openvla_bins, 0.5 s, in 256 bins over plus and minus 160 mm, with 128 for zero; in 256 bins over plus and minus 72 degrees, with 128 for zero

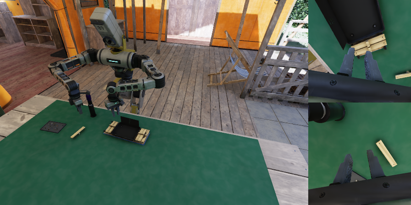R -532 61 1144, -3 81 59, 64 47 -61, 31. L -261 79 1093, -2 81 58, -81 33 -48, 22. Base. Camera 852, 2 -81 -59

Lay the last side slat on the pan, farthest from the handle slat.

140 198 121 130 97 107 71 166 98 108 127 146 141 50 128 128 128
